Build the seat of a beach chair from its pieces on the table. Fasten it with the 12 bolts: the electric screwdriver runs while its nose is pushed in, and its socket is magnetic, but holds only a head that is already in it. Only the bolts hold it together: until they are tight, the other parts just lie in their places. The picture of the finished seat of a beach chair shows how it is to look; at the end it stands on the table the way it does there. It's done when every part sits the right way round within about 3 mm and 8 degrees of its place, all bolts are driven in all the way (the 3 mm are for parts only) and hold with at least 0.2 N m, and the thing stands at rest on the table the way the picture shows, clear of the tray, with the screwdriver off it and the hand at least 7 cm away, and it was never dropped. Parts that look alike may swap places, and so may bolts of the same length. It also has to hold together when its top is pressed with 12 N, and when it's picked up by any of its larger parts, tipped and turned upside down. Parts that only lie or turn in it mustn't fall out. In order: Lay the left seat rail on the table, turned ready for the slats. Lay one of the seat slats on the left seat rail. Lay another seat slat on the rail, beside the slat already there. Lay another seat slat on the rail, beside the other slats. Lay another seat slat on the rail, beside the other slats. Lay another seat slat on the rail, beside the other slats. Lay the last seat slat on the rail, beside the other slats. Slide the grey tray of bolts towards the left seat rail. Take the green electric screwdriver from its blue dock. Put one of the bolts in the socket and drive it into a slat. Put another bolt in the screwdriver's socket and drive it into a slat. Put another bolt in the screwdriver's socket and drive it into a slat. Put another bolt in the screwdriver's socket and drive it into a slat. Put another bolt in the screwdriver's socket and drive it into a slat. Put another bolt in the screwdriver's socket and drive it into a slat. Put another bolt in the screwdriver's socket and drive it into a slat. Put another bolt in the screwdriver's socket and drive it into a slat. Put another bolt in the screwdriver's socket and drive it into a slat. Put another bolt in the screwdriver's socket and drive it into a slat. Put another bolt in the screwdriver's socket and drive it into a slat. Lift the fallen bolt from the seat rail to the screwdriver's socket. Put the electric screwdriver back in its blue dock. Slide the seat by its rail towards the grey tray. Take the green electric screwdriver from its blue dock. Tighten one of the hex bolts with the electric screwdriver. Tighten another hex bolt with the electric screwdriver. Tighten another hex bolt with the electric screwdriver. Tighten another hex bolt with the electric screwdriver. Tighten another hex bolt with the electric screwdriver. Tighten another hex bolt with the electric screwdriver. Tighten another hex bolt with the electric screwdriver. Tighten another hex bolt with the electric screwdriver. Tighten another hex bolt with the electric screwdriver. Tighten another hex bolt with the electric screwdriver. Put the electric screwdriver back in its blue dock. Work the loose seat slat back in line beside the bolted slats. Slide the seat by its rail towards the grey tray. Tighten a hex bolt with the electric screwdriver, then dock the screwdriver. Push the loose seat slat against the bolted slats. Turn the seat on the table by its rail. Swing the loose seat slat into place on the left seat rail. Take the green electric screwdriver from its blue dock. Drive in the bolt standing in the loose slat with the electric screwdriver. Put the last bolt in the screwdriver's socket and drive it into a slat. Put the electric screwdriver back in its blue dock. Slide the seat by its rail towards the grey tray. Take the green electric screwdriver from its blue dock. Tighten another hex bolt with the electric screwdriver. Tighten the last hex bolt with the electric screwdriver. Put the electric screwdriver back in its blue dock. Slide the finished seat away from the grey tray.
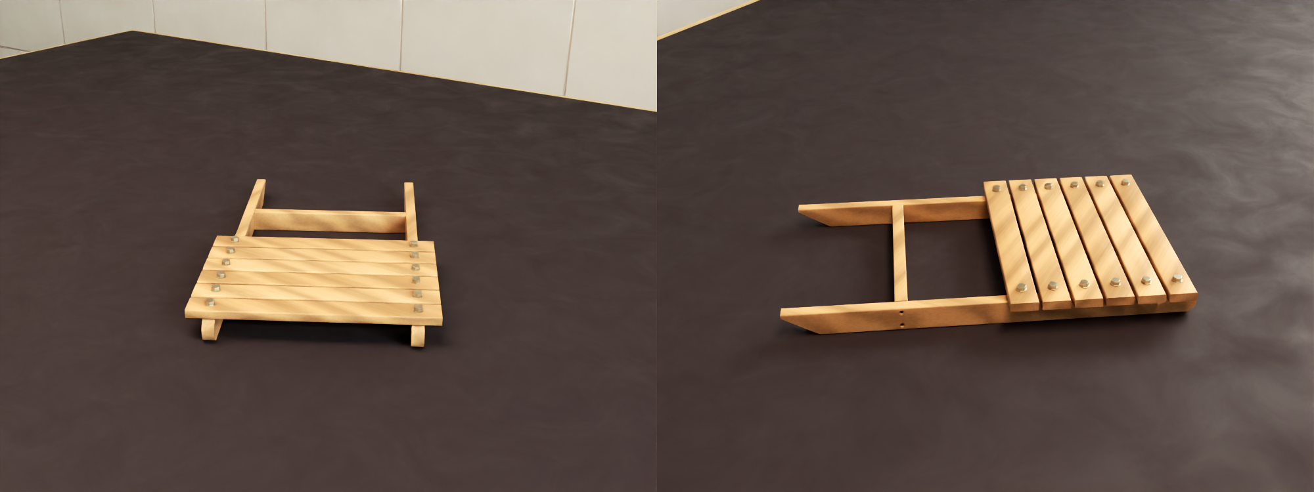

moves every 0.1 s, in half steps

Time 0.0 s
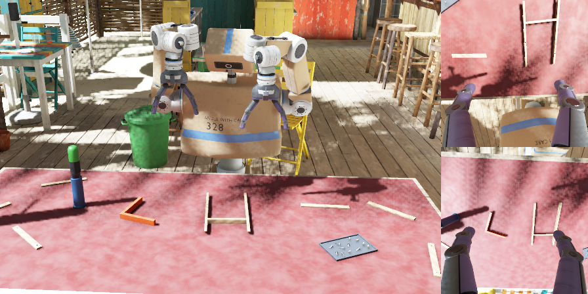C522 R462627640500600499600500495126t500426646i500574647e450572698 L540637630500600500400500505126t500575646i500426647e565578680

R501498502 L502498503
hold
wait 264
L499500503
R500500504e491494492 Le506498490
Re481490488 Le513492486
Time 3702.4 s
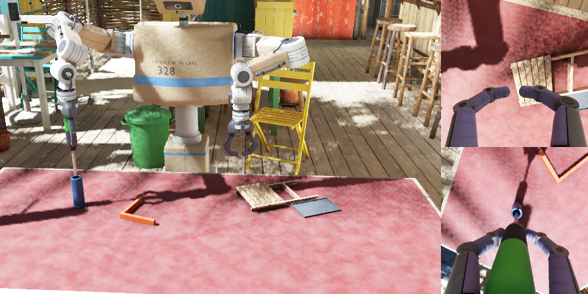C522 R376649622498600505545505411028t500478646i500523646e366562670 L520673647500600500598500518012t500515630i500486630e566579660

R502564503
R502564503
R502562503
R500558504
R500550504
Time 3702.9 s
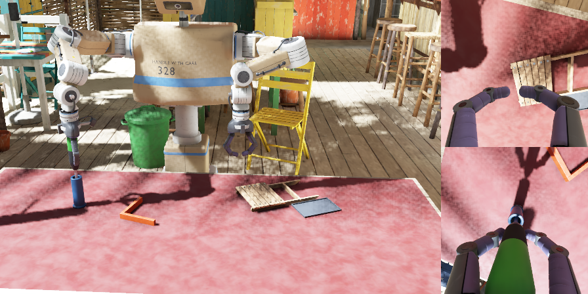C522 R376666622498600505545505411028t500478646i500523646e365573668 L520673647500600500598500518012t500515630i500486630e566579660

R502538503
R502526503e503534494
R502512503
R499500503
hold
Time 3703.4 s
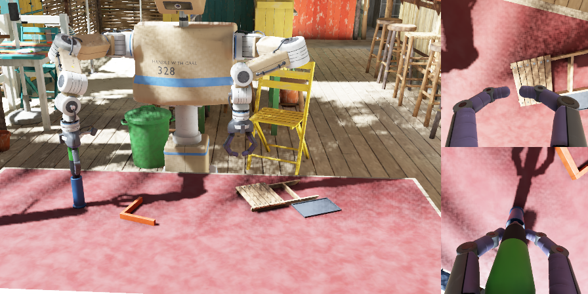C522 R376673622498600505545505411028t500478646i500523646e365579667 L520673647500600500598500518012t500515630i500486630e566579660

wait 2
R500496504
R500500504
R500502504
R501500502
R501500502
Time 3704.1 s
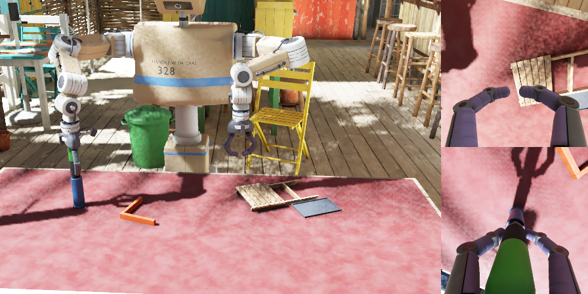C522 R376674622498600505545505411028t500478646i500523646e365580667 L520673647500600500598500518012t500515630i500486630e566579660

R500502504
hold
R502498503
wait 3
R502500503t500525489i500463481
Rt500512496i500482494
Rt500499500i500500501
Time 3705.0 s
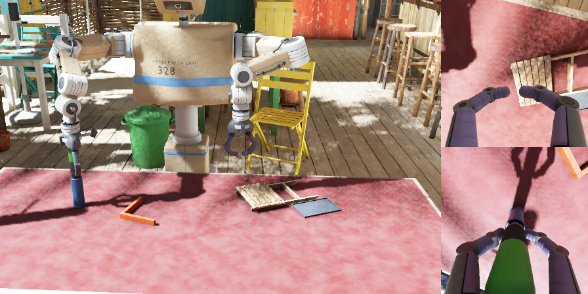C522 R376675622498600505545505411030t500477646i500523647e365581667 L520673647500600500598500518012t500515630i500486630e566579660

Rt500497500i500502500
Rt500496500i500504500
R500500504t500488500i500513500
Rt500482499i500517499
Rt500487500i500513500
Rt500494500
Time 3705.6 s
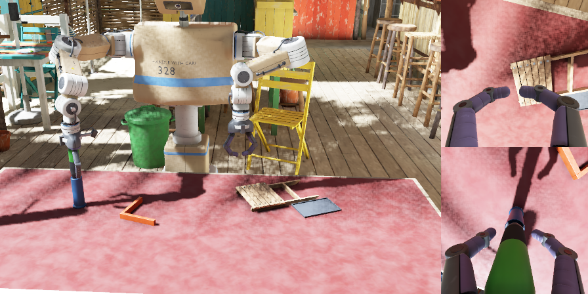C522 R376675622498600505545505411062t500459646i500538646e365581667 L520673647500600500598500518012t500515630i500486630e566579660

hold
Rt500501500
hold
R500498504
R500482504
R499460505
R500438504
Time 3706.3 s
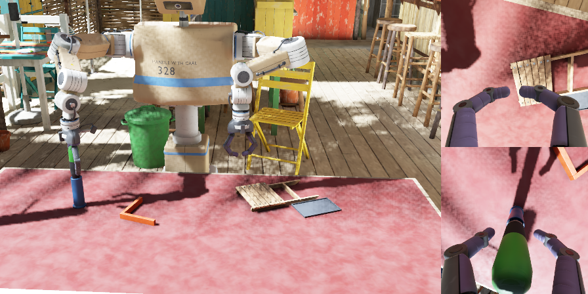C522 R376670622498600504545505411064t500459646i500540647e364578667 L520673646500600500598500518012t500515630i500486630e566579660

R500424504
R501418506
R501414506e509448508
R501424506
R499432503
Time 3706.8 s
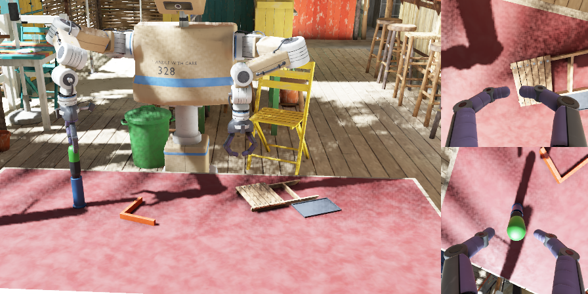C522 R376650623498600504545504411064t500459646i500540647e364566670 L520673647500600500598500518012t500515630i500486630e566579660

R501446502e520468502
R501458502
R502474503
hold
hold
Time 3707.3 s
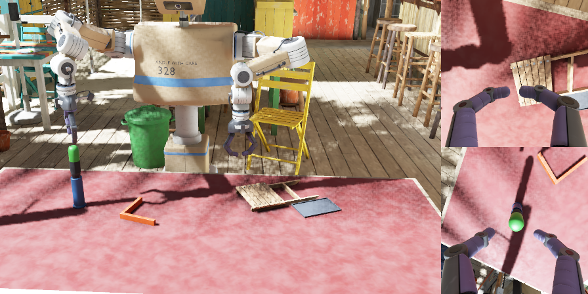C522 R376643623498600505545505411064t500459646i500540647e366560671 L520673647500600500598500518012t500515630i500486630e566579660

hold
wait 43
L501498502t500504500i500496500
L521500500t500508500i500492500
L545504497t500503500i500497500
L562508496500508500500t500512500i500487500
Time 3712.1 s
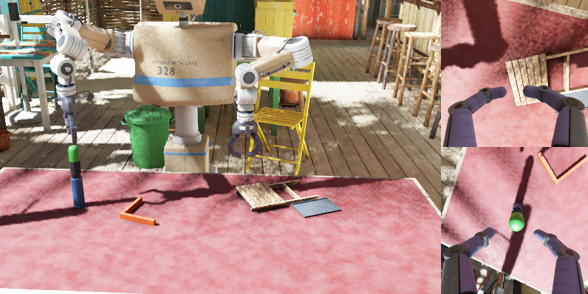C522 R376643623498600505545505411064t500459646i500540647e366560671 L525674646500600500598500518023t500520630i500481630e569580662

L568510498500518500500t500502500i500497500
L570512497500536500500t500512502i500486503
L569512495500556500500t500505503i500496503
L570514494500572500500t500509503i500488507
L570514494500578500500t500507505i500491508e532498528
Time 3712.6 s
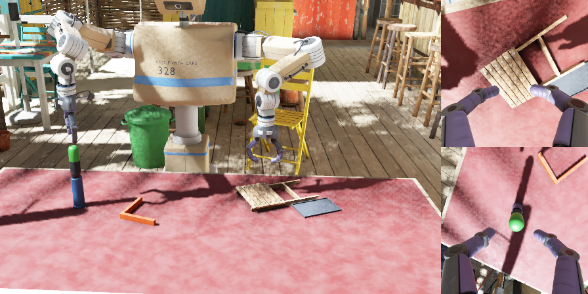C522 R376643623498600505545505411064t500459646i500540647e366560671 L543678644499600501596501473049t500533633i500467636e581581670

Re508498498 L572520493500578500500t500515513i500484512
L572524493497576499500t500520512i500481509e528510525
L561530494497560499500
L547538498499540498500e514530513
Re505506497 L527536498500522500500
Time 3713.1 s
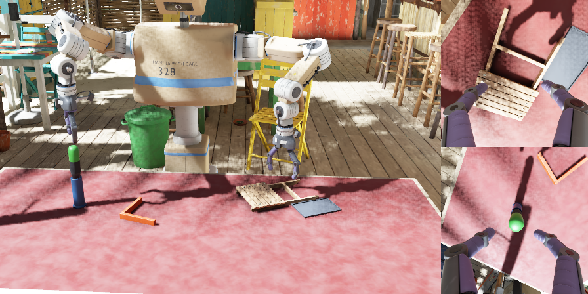C522 R377643623498600505545505411064t500459646i500540647e366560671 L558685642500600500572501430090t500554646i500447646e588584676

L511530503e498522497
L501516502
hold
hold
hold
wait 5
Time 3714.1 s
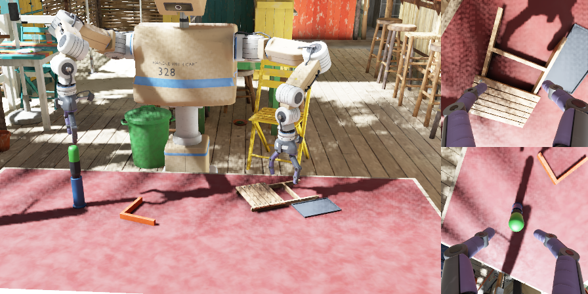C522 R377643623498600505545505411064t500459646i500540647e366560672 L560690642499600500569501428091t500554646i500446647e588587676

L499512503
L499534503e492530493
L499548503
L499550503
L498546504
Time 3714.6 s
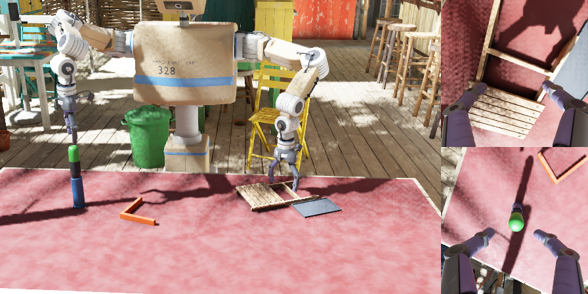C522 R377643623498600505545505411064t500459646i500540647e366560671 L560699643500600501569501428091t500554646i500446647e586593675

L497538502t500501500i500499500
L497522502t500506500i500494500
L497506502
hold
hold
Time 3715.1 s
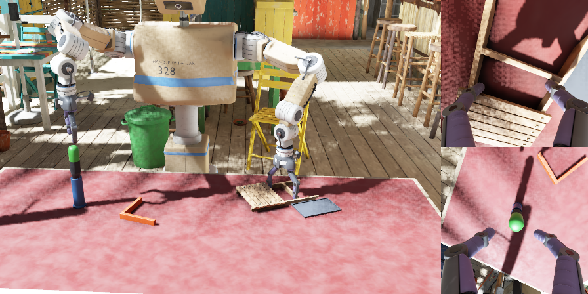C522 R377643623498600505545505411064t500459646i500540647e366560671 L559705643500600501569501428103t500560646i500441647e585597674

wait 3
Lt500499500i500501500
Lt500504500i500496500
Lt500504500
hold
hold
Li500496499
Lt500502500
hold
Lt500503500i500495499
hold
Li500494499
Lt500504499
Li500493499
Li500493498
Li500492498
L498498504t500505499
L495498507
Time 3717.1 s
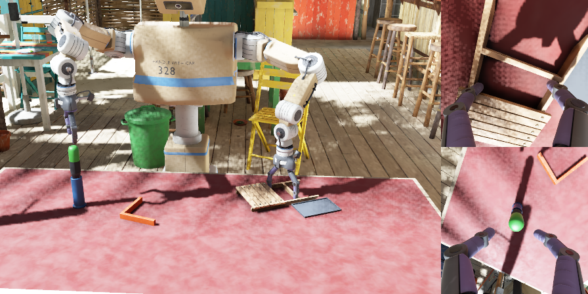C522 R377643623498600505545505411064t500459646i500540647e366560671 L559705643500600500569501428106t500562647i500440647e585597674

L492498509t500505498i500491497
L490498510t500505498i500490497
L488498511i500489497
L486498512i500489497
L485498513i500488497
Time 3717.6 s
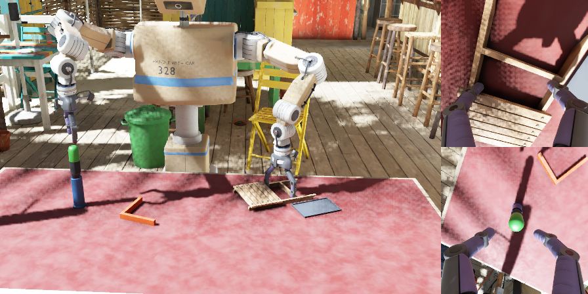C522 R377643623498600505545505411064t500459646i500540647e366560671 L557705645499600500569501428106t500563646i500440647e585597674

L484498516t500506499
L484500516i500487497
L484500516
L482500517i500486496
L484500516
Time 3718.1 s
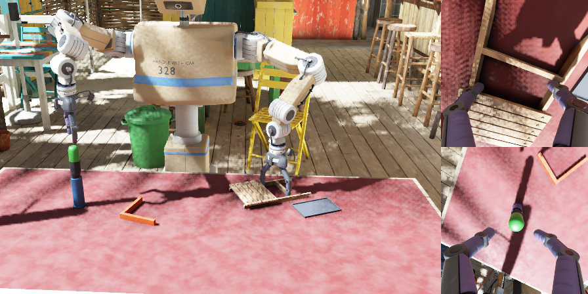C522 R377643623498600505545505411064t500459646i500540647e366560671 L553705648499600500569501428106t500563646i500440647e585597674

L485500513i500485496
L486500512i500484496
L488500511t500507498i500484495
L492500509i500483495
L492500509
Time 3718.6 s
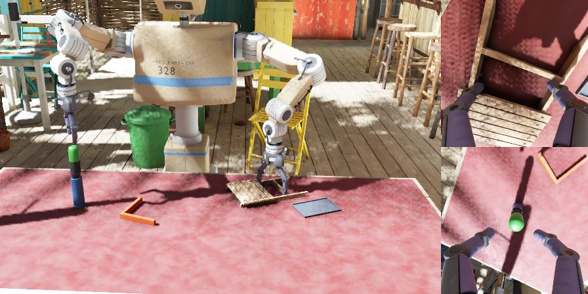C522 R377643623498600505545505411064t500459646i500540647e366560671 L550705650499600500569501428107t500563646i500440647e584598673

L492500509
Lt500508499i500482495
Li500482494
Li500481494
Lt500508498
Lt500502499i500490497
Lt500497500i500500499
Lt500495499i500502499
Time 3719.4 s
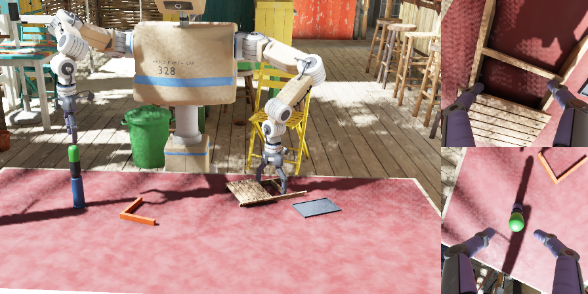C522 R377643623498600505545505411064t500459646i500540647e366560671 L550705651500600500569500428107t500563646i500440647e584598673

Lt500495500i500504500
Lt500496500i500505500
L500496500t500497500
Lt500499500i500504500
Lt500489501i500518501
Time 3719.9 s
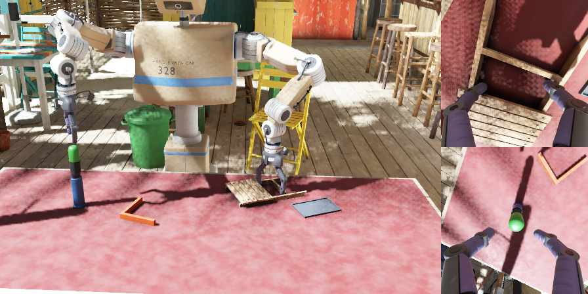C522 R376643623498600505545505411064t500459646i500540647e366560671 L549705651500600501569501428093t500556646i500446647e584598673

L499488503t500480500i500531498
L499466503t500481500
L499442503t500507499i500487499
L498418501
L499408503
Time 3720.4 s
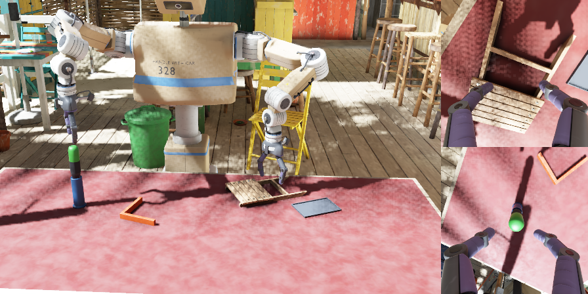C522 R377643623498600505545505411064t500459646i500540647e366560671 L549692651499600500569500428083t500551646i500452647e587593675

L499406503e511446507
L499416503t500502500
L499430503
L499442503
L499456503
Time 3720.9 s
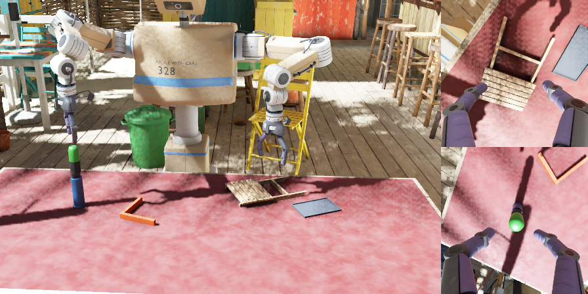C522 R377643623498600505545505411064t500459646i500540647e366560671 L549675651499600500569500428091t500555646i500447646e590582678

L499470503
L499486503
hold
hold
hold
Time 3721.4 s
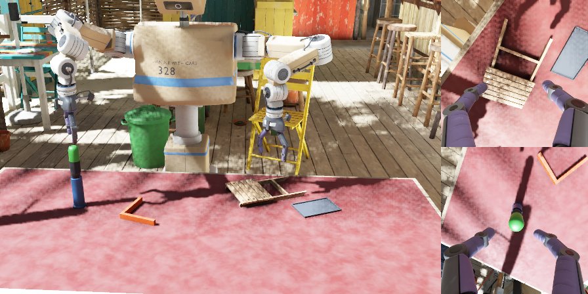C522 R377643623498600505545505411064t500459646i500540647e366560671 L549672651499600500569501428091t500555646i500447646e590580678

L499496503
hold
hold
hold
hold
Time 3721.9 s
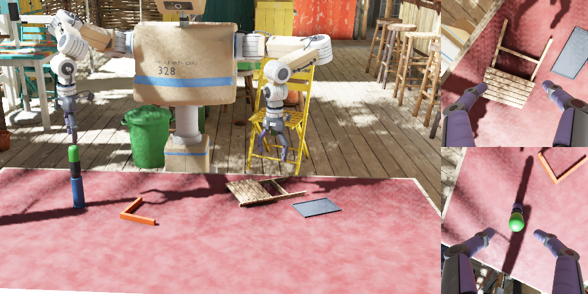C522 R377643623498600505545505411064t500459646i500540647e366560671 L549671651499600501569501428091t500555646i500447646e590580678

done
